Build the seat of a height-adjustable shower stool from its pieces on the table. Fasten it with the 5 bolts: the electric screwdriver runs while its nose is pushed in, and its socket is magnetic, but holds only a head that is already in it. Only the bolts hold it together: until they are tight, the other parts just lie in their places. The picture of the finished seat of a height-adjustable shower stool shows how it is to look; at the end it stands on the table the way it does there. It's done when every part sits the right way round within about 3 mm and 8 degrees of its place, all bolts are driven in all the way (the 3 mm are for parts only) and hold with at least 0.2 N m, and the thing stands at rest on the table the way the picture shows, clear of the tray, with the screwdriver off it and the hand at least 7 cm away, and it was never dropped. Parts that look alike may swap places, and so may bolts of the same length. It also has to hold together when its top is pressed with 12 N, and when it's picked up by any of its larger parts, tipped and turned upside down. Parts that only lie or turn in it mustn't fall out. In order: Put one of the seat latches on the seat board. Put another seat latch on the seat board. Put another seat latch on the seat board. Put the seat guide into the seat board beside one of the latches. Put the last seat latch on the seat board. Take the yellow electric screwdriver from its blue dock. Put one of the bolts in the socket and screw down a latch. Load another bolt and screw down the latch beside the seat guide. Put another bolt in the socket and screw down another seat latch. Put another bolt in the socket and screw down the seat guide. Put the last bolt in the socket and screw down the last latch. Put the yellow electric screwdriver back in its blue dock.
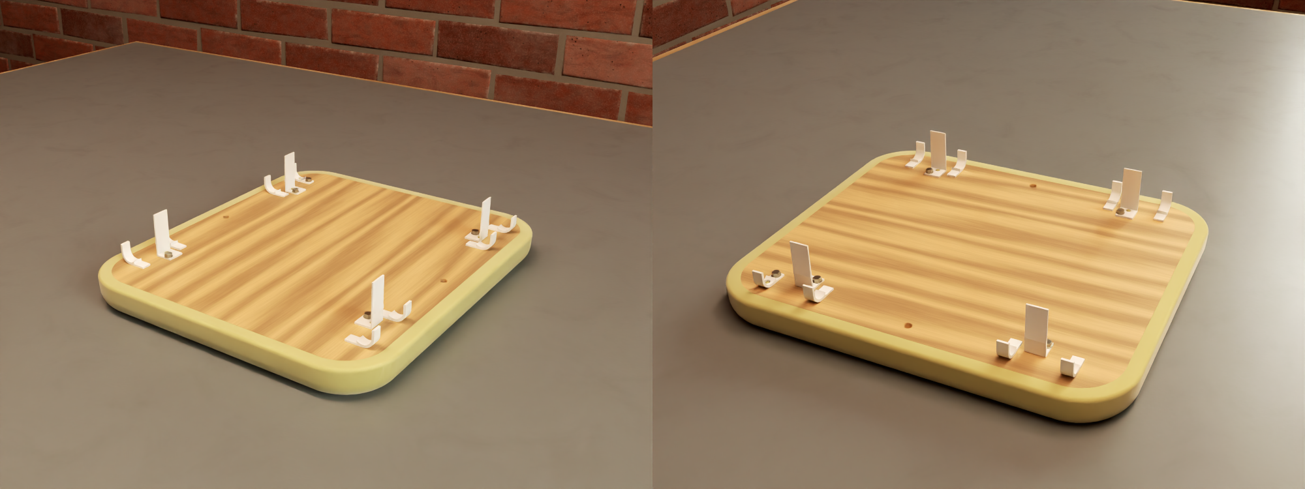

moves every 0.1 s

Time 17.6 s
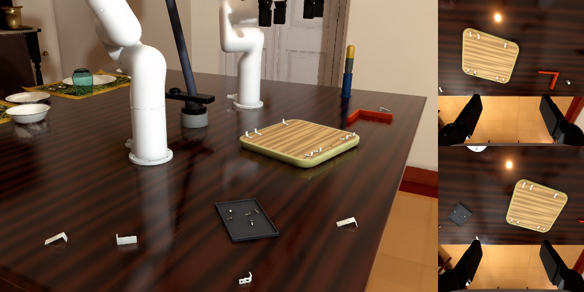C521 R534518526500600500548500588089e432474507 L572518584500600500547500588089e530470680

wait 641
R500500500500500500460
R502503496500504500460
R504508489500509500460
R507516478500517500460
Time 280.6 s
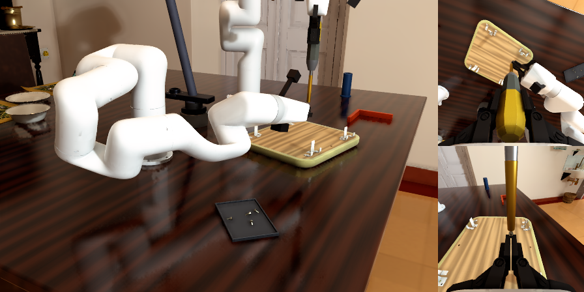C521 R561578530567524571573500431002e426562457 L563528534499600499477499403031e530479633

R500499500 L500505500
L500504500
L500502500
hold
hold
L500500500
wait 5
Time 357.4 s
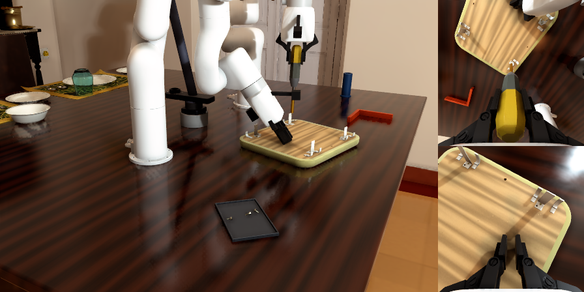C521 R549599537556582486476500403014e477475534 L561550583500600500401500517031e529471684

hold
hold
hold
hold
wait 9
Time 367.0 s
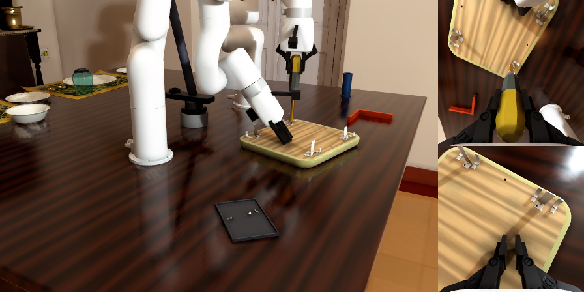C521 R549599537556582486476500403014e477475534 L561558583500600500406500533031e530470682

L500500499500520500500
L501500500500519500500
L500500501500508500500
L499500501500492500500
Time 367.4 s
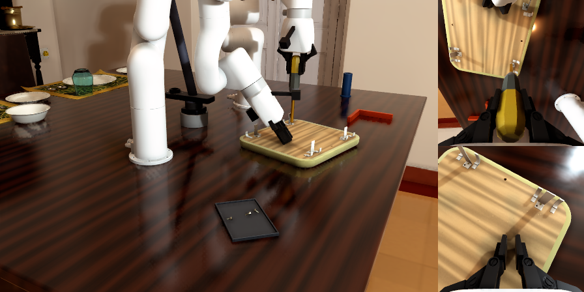C521 R549599537556582486476500403014e477475534 L561558583500600500416500554031e530470682

L499500500500482500500
L501500499500480500500
L501500499500480500500
L500499500500480500500
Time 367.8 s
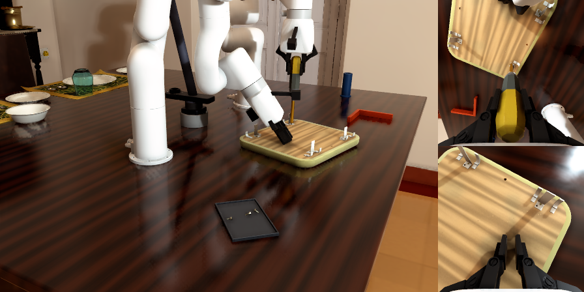C521 R549599537556582486476500403014e477475534 L561559583500600500404500529031e529470682

L499500501500480500500
L499500500500481500500
L500500499500481500500
L501500500500480500500
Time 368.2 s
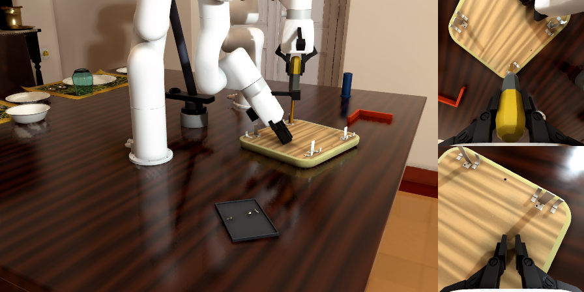C521 R549599537556582486476500403014e477475534 L561559583500600500400500501031e528470681

L501500501500480500500
L500500501500481499500
L499501500500492499500
L500501499500507499500
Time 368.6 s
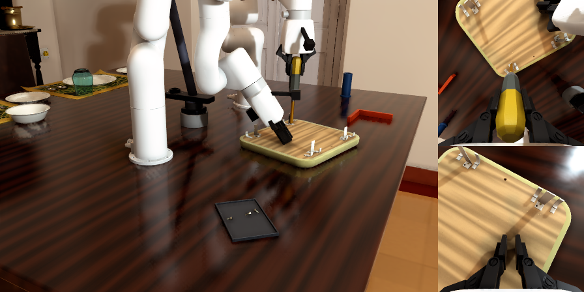C521 R549599537556582486476500403014e477475534 L561559583500600500403500478031e528470681

L501500500500517500500
L501500501500520500500
L500500501500520499500
L499500500500520499500
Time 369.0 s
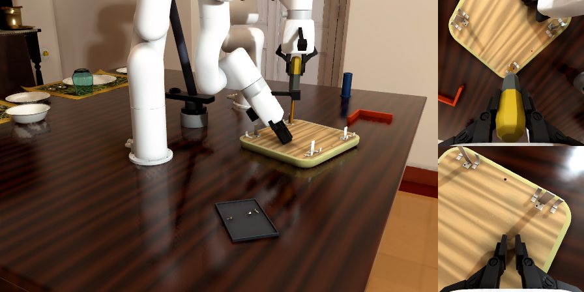C521 R549599537556582486476500403014e477475534 L561559583500600500400500505031e528470681

L500500500500520500500
L501500499500519500500
L500500499500508499500
L500500500500493499500
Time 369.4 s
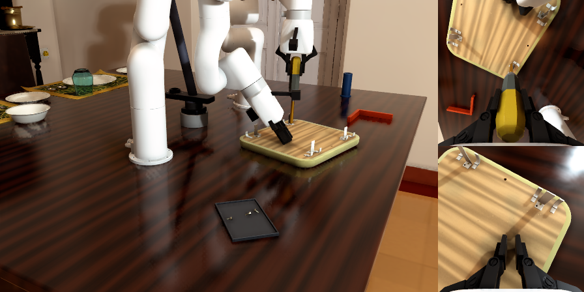C521 R549599537556582486476500403014e477475534 L561559583500600500404500527031e529470681

L500500501500488500500
hold
L500500500
hold
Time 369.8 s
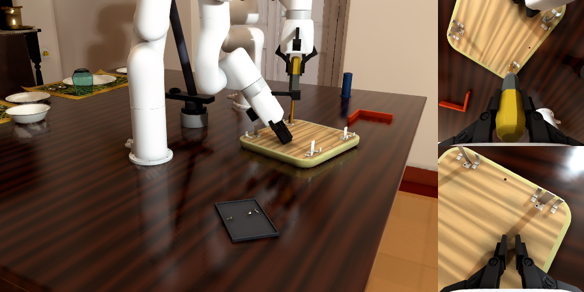C521 R549599537556582486476500403014e477475534 L561559583500600500401500517031e529470681

hold
Le485500495
hold
L500500500500500499500
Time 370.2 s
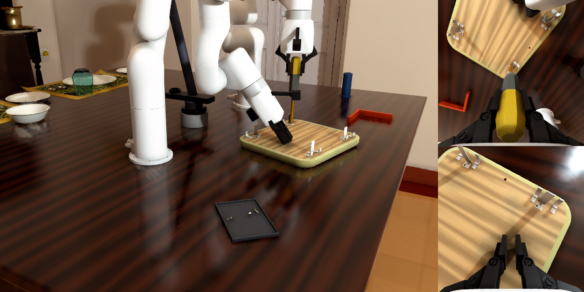C521 R549599537556582486476500403014e477475534 L561559583500600500401500517031e525470680

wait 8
L500501500
R500503500 L500502500
L500503500
R500504500 L500505500
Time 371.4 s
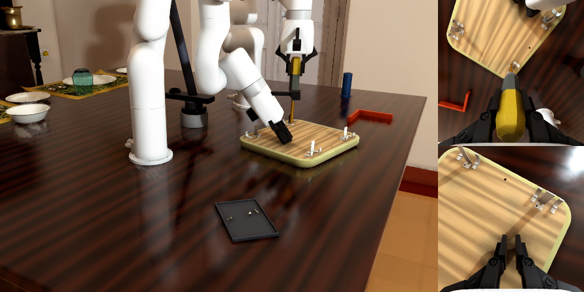C521 R549599537556582486476500403014e477475534 L561559583500600500401500517031e525470680

L500505500
L500505501
hold
hold
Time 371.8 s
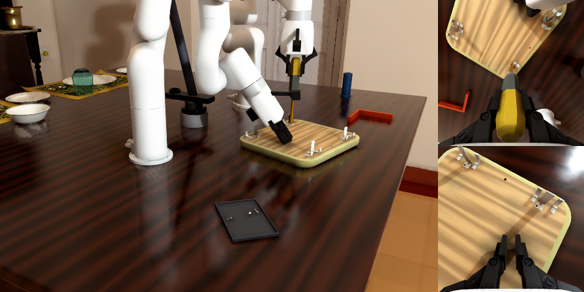C521 R549599537556582486476500403014e477475534 L561560583500600500401500517031e525470680

L500504500
hold
hold
hold
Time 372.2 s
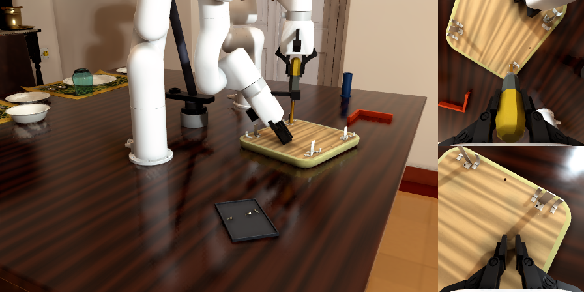C521 R549599537556582486476500403014e477475534 L561560583500600500401500517031e525470679

hold
hold
L500504501
hold
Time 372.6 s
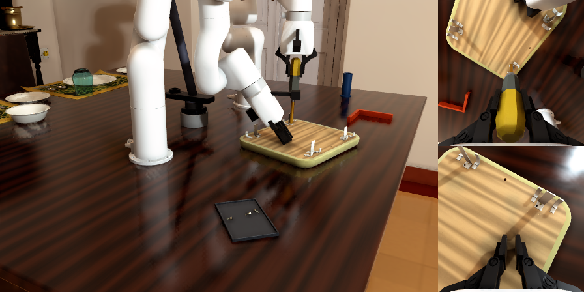C521 R549599537556582486476500403014e477475534 L561560583500600500401500517031e525470679

L500504500
hold
L500504500
hold
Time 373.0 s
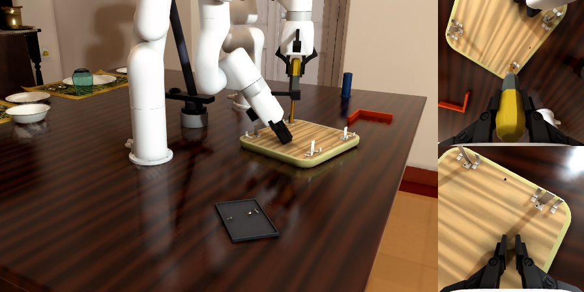C521 R549599537556582486476500403014e477475534 L561560583500600500401500517031e525470679

L500504501
hold
hold
L500504500
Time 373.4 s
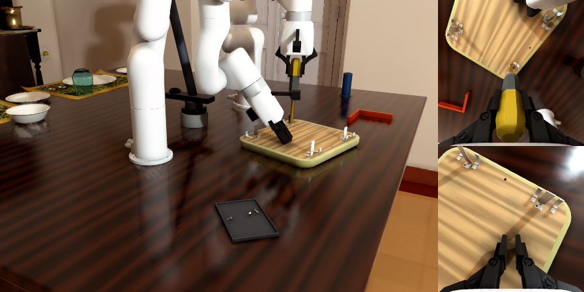C521 R549599537556582486476500403014e477475534 L561560583500600500401500517031e525470679

hold
L500504500
hold
hold
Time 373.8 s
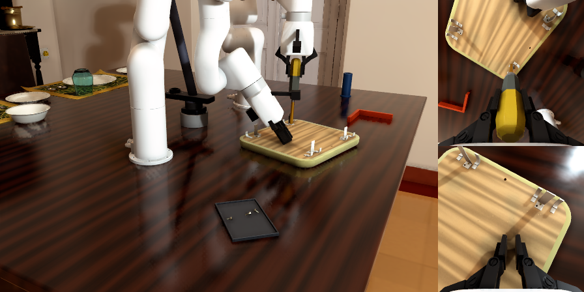C521 R549599537556582486476500403014e477475534 L561561583500600500401500517031e525470679

L500505500
hold
hold
L500504501
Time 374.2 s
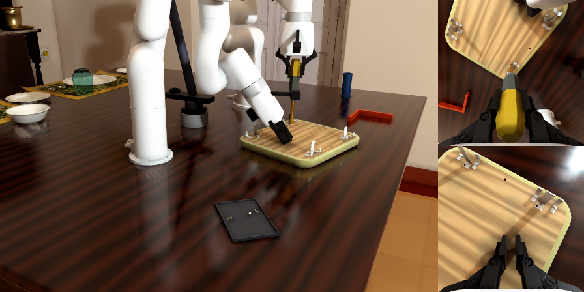C521 R549599537556582486476500403014e477475534 L561561583500600500401500517031e525470679

hold
hold
hold
hold
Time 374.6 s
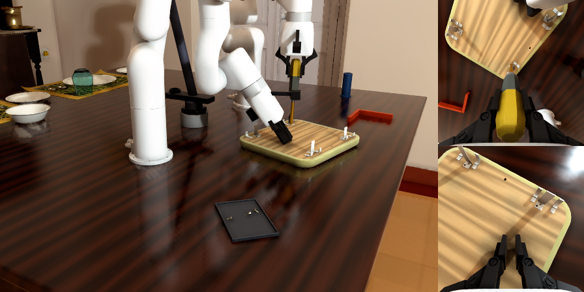C521 R549599537556582486476500403014e477475534 L561561583500600500401500517031e525470679

hold
hold
L500505500
hold
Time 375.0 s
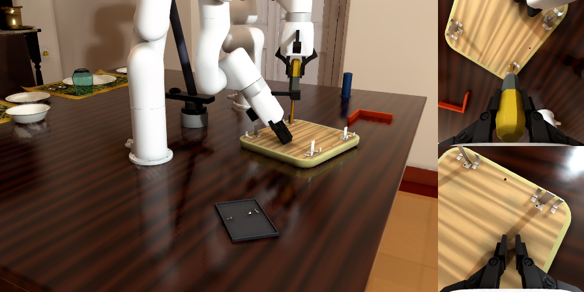C521 R549599537556582486476500403014e477475534 L561561583500600500401500517031e525470679

hold
hold
hold
hold
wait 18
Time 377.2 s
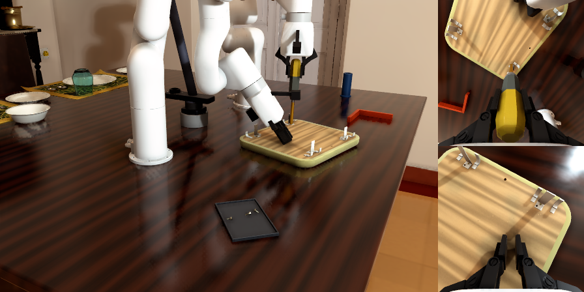C521 R549599537556582486476500403014e477475534 L561561583500600500401500517031e525470679

hold
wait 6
L500504501
L500503501499498499500
L500502501500497499500
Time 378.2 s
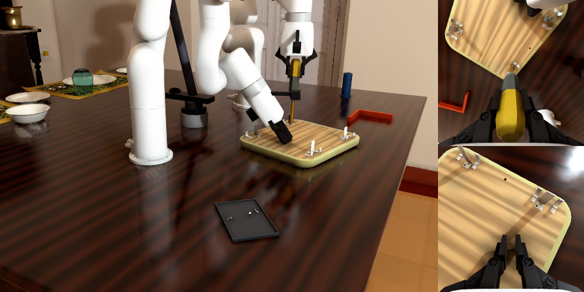C521 R549599537556582486476500403014e477475534 L561561583500600500401500516031e525470679

L500501500500497499500
L500500501500497500500
L500498501
L500496501
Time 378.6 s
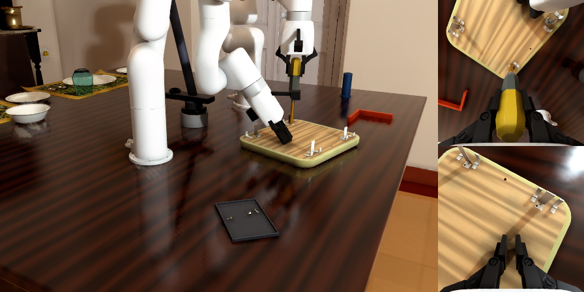C521 R549599537556582486476500403014e477475534 L561560583500600500401500512031e525470680

L500492500500500499500
L500486499
R500502500 L501479498
R500500500 L501475498
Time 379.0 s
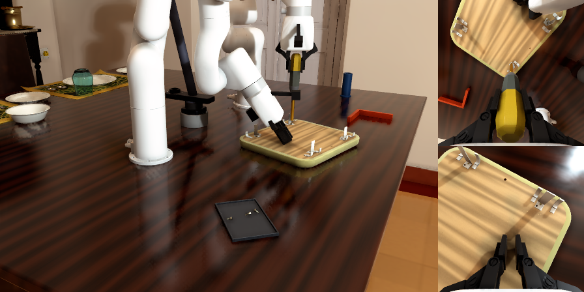C521 R549599537556582486476500403014e477475534 L561556583501600500401501512031e524470681

R500492500 L502474498
R500480500 L501477498
R501478501 L500486499
R500489501 L500493499
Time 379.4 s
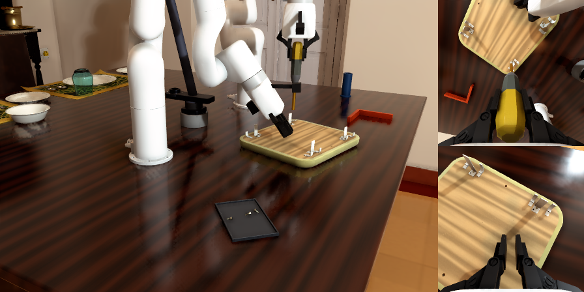C521 R549593537556582486477500403014e469472533 L562547583501600500401501512031e524471682

Re494499504
hold
R500500499e496500505 L500499500
hold
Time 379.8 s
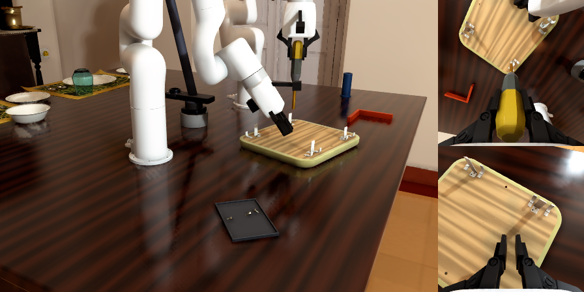C521 R549592537555582486477499403014e467472535 L562547583501600500401501512031e524470682

Re496500505
hold
Re496500505
hold
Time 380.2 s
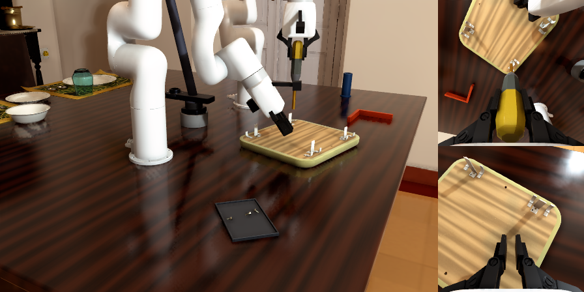C521 R549592536555582486477499403014e465472536 L562547583501600500401501512031e524471682

R500500500e495500507
hold
Re494500508
Re492500509
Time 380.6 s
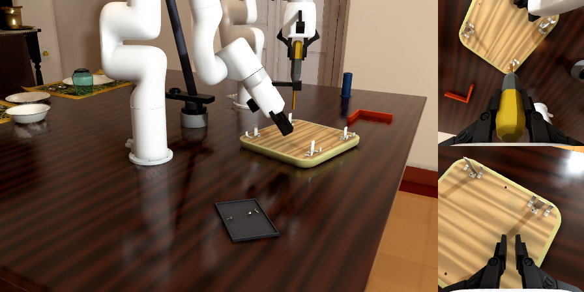C521 R549592536555582486477499403014e463472539 L562547583501600500401501512031e524471682

Re491501510
R500495497500500500495e489500506
R499487491499499501500e482498501
R498482487499499503500
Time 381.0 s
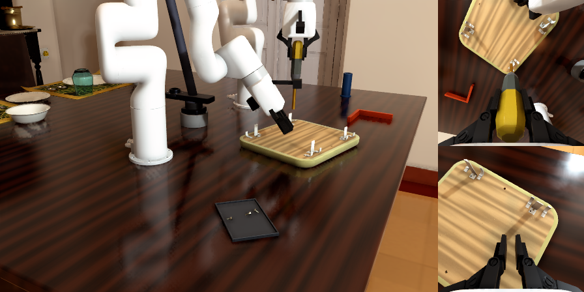C521 R549590535555582486477498403013e458472541 L562547583501600500401501512031e524470682

R498479486500498504505e441518556
R497476477500495505500e438526561
R490482460499494508500
R483488450499494510500
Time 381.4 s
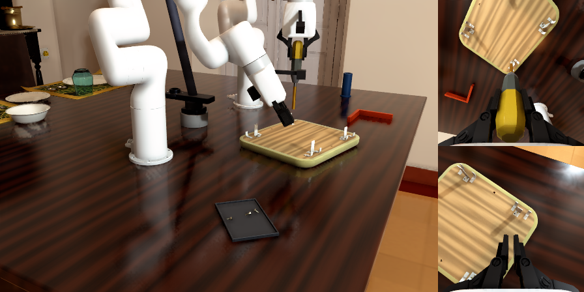C521 R547582524549586488483496402008e438479559 L562547583501600500401501512031e524470682

R479493449499493510500
R476497449498493510500
R476498450499493510500
R476500451499493510500e518493493
